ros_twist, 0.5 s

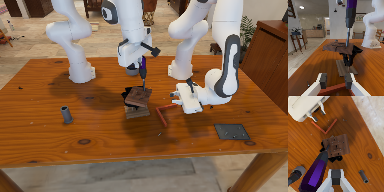R 464 28 317, 4 12 -99, 81 -58 -4, 0. L 481 201 134, 0 -100 0, -100 0 0, 34. Camera 1118 3 669, -78 6 -63, 7 100 1

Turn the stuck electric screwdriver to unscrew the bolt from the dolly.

right_twist: {linear: {x: 0.000, y: 0.000, z: 0.000}, angular: {x: 0.00, y: 0.00, z: 0.00}}
right_gripper: {position: 0.000}
left_twist: {linear: {x: 0.000, y: 0.000, z: 0.000}, angular: {x: 0.00, y: 0.00, z: 0.00}}
left_gripper: {position: 0.034}
